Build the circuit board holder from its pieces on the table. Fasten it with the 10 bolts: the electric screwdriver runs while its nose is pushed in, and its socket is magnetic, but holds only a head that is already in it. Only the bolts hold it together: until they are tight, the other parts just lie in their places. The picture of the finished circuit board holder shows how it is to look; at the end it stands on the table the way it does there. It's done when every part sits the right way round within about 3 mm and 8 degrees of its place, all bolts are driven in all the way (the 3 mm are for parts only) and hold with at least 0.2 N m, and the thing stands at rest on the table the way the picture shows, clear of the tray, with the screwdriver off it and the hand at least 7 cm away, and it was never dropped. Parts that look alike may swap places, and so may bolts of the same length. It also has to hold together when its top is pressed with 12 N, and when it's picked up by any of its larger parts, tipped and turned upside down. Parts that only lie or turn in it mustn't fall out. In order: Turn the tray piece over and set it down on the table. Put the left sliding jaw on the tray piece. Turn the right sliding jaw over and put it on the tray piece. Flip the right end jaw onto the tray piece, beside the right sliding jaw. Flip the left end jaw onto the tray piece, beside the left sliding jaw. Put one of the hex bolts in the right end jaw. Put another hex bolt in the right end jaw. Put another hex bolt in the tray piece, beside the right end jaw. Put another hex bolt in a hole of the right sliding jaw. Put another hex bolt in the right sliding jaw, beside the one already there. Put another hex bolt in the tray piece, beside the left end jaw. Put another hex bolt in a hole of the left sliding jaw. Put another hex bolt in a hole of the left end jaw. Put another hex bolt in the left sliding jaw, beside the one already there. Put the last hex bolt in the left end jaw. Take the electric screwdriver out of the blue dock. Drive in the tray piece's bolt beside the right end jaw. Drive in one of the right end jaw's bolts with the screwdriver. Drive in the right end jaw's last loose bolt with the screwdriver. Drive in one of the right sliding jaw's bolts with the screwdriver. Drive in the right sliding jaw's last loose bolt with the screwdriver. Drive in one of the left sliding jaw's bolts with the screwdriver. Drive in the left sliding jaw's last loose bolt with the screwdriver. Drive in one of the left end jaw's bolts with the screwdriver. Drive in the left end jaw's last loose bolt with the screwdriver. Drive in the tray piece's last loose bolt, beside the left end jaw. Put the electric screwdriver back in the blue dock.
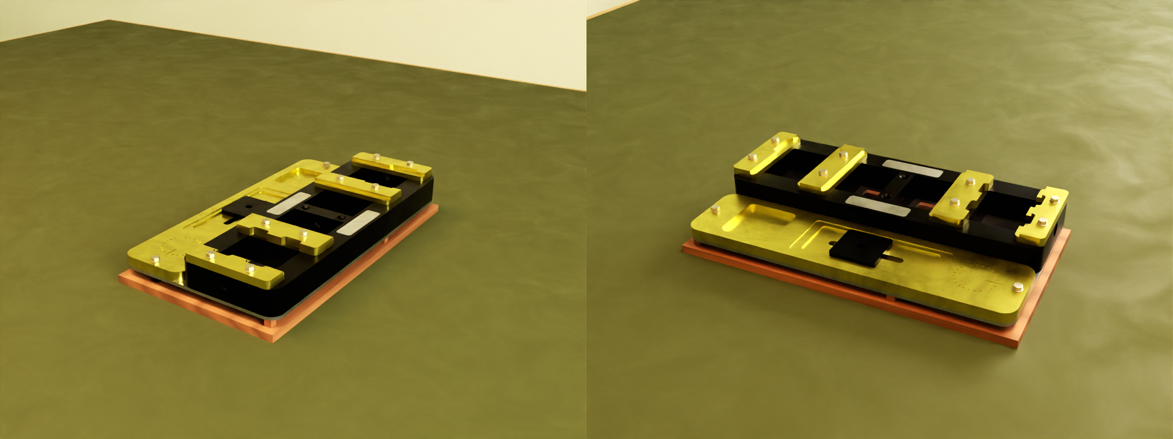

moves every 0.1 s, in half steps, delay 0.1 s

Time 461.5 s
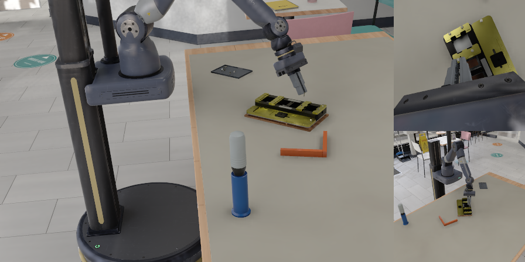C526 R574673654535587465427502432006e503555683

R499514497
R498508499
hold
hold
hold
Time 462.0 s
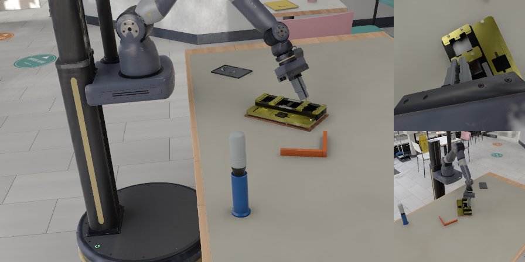C526 R575676654535587465427502432006e505556683

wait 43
R497500501
R497502501
R499504502
R500504500
R498502499
R498500499
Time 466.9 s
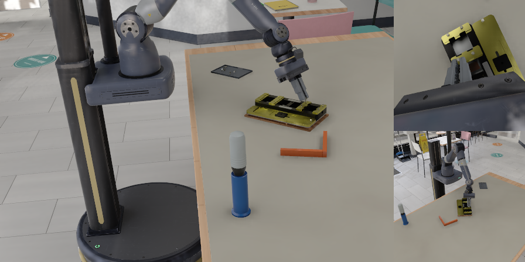C526 R575677654535587465427502432006e505557683

R498500499
R498502499
hold
R497500501
R497500501
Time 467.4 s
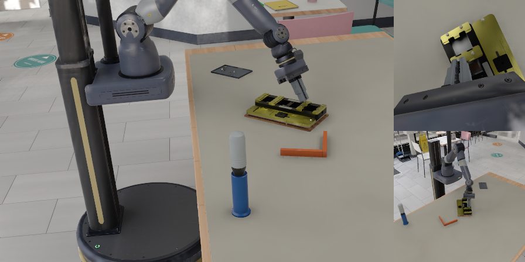C526 R574677654535587465427502432006e505557683

R500502500
hold
hold
hold
R498500499
hold
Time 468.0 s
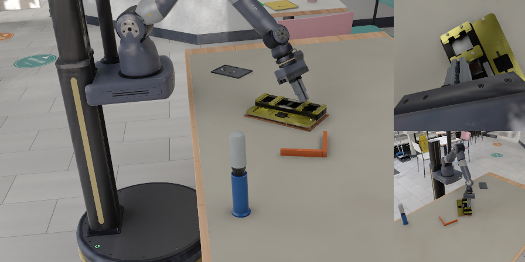C526 R575678654535587465427502432006e506558683

hold
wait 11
R497498501500502500514
R497498501500502500507
R500498500
hold
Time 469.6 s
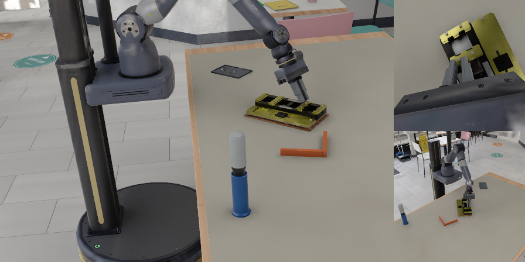C526 R574678654535587465426502432013e506558683

hold
hold
hold
hold
hold
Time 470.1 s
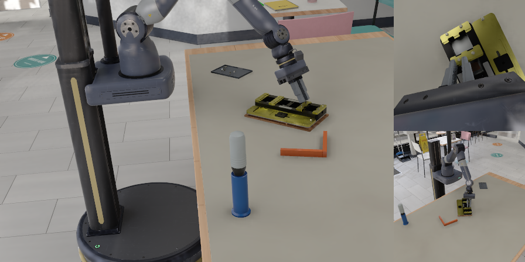C526 R575678654535587465426502432013e506558683

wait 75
R498496499
R497488501499500497500
R495476506499498497504
R488468523498496504500
R477468544497496510500
R465474572495494518500
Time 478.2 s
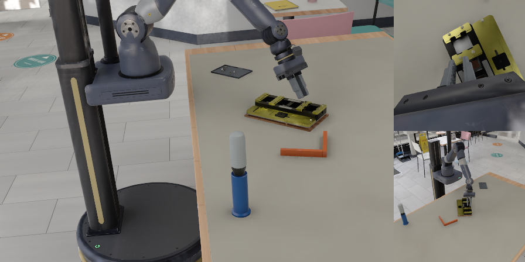C526 R573673658535587465428501431017e502553687

R455482587496492525500
R454490593499490529500
R452496597499490529500
R453498595501488530500
R454498598502488530500
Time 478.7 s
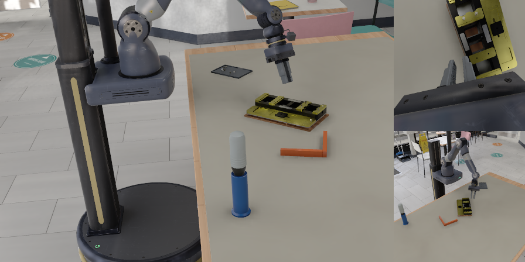C526 R561670682517592464436482425017e499549701

R456498594502488530500
R456500594504486531500
R456502594506486532500
R454504598508486533500
R455504596509486534500
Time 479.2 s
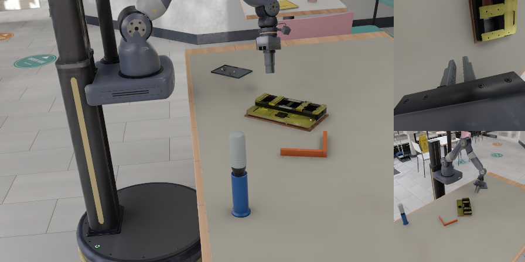C526 R549670708494594467453468418017e499551714

R456504594509486534500
R454506593511486535500
R454506593513484536500
R455506592514484534500
R454508593516484535500
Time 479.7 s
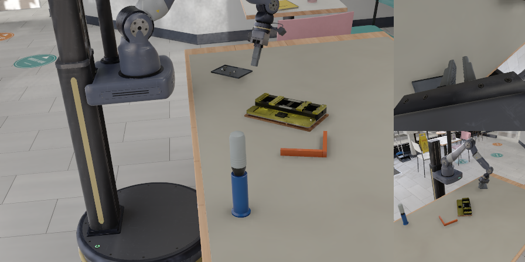C526 R537671734468591473477465409017e501559727

R454510593517484536500
R457510593517484536500
R456512594519482537500
R454514593520482535500
R455516592523482534500
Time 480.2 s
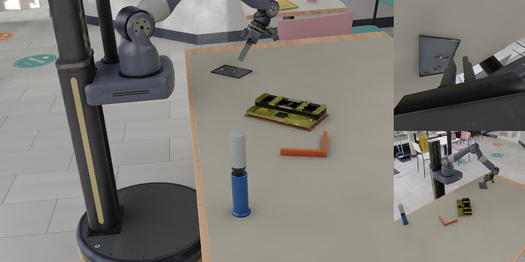C526 R524674761442579478503476403017e504574741

R457520588523480534500
R462524577520482531500
R470526563518486525500
R479524541514490516500
R487524520507494508500
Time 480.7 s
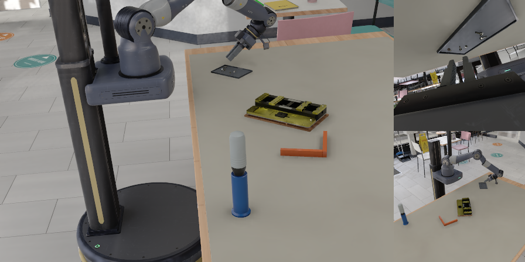C526 R514680782426564480524497403017e504593751

R495518506503498504500
R497512501
hold
hold
hold
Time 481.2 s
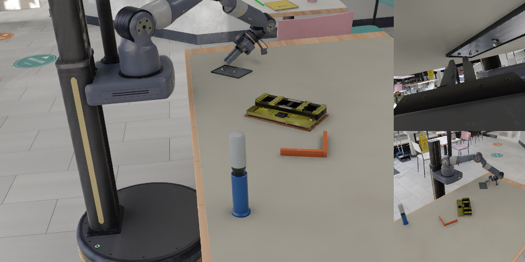C526 R513684784424562480525500403017e504597752

hold
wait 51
R499500497500500500494
R496502494500498500500
R493504492500496500500
R491504491500496500500
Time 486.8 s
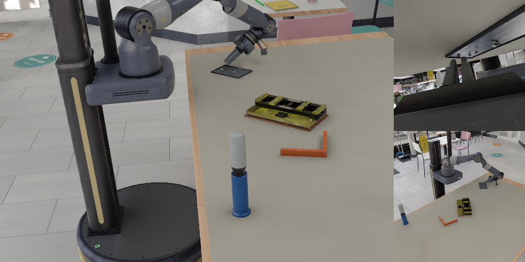C526 R513685783425562479527500404011e504597752

R492506494
R496506495500498500500
R497506496
R498504499
R498504499
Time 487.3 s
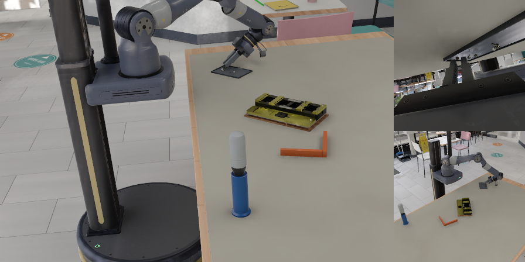C526 R512687782425562478528500404011e504598753

R498504499
R498504499
hold
hold
R499500497501500498489
hold
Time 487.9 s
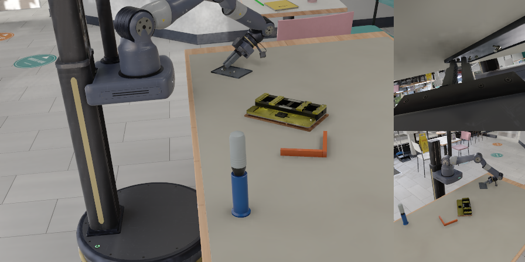C526 R512687782425562478528500404011e504598753

hold
hold
hold
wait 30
R498498499
R498490499
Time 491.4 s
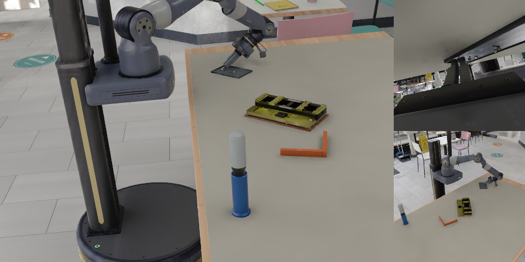C526 R512687782425562478528500404006e504598753

R499480493498502499500
R501470476494508495500
R505464455489516487500
R507464429483526480500
R511470409477532475500
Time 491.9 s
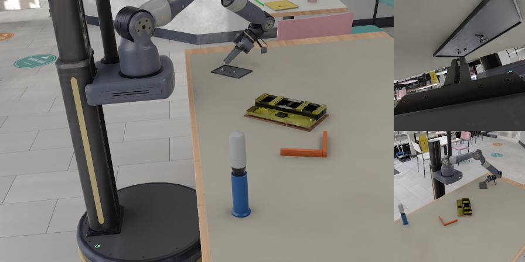C526 R513680773429567482516490402006e504583747

R515476402474536471500
R516480400473538470500
R514482399474536471500
R515484397473536470500
R515488397473538470500
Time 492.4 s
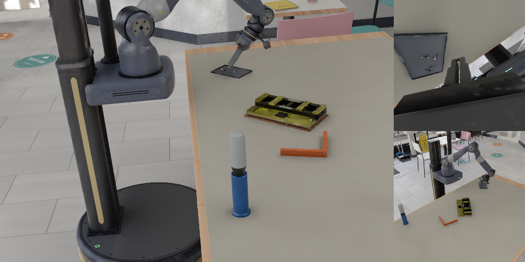C526 R517675746444582486475467409006e502562730

R514490399473538470500
R514490399473536470500
R512492398473536470500
R512492398473538470500
R513494396473538470500
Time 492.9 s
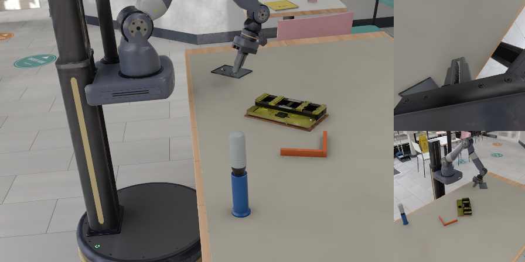C526 R521673718463591482435461435006e497549715

R515494397473538470500
R516496396473538470500
R516498396473538470500
R516500396471538469500
R515502397471538469500
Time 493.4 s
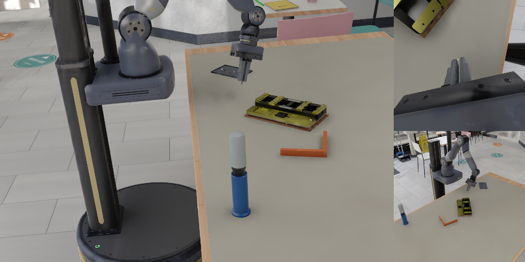C526 R526672690480593469408472473006e494545703

R515506397471538469500
R515510402473536470500
R514514413475532474500
R511518431481524481500
R509520453487516486500
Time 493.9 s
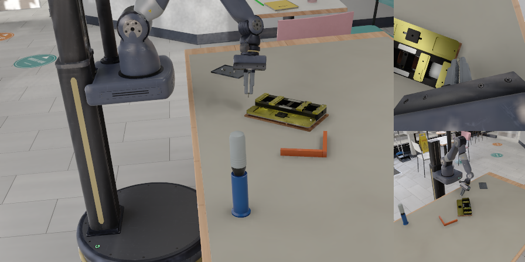C526 R529676665491588453401494508006e498548694

R507518474493510492500
R504518488496504495500
R500516496
R498510499
R498504499
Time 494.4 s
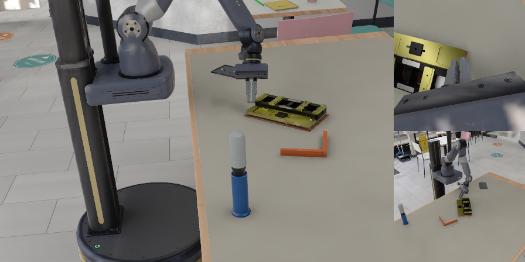C526 R530680662492586450401498512006e502551693

hold
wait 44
R499500502
R499502502
R499504502
R497506501
